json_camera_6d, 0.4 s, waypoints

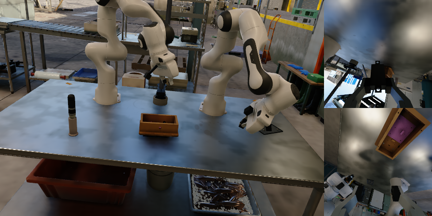R 26 -131 1282, 28 89 37, -50 -20 85, 48. L 406 69 1277, -54 50 68, -34 61 -72, 23. Camera 1460, 9 -91 -40
{"right": {"position": [0.026, -0.131, 1.282], "rotation": [-0.822, 0.419, -0.385, -0.496, -0.196, 0.846], "gripper": 0.048}, "left": {"position": [0.406, 0.069, 1.277], "rotation": [0.768, 0.621, 0.159, -0.343, 0.608, -0.716], "gripper": 0.023}}

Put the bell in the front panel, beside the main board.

{"right": {"position": [0.093, -0.120, 1.304], "rotation": [-0.644, 0.499, -0.580, -0.684, -0.036, 0.729], "gripper": 0.048}, "left": {"position": [0.269, 0.022, 1.272], "rotation": [0.521, 0.784, 0.338, -0.495, 0.600, -0.628], "gripper": 0.000}}
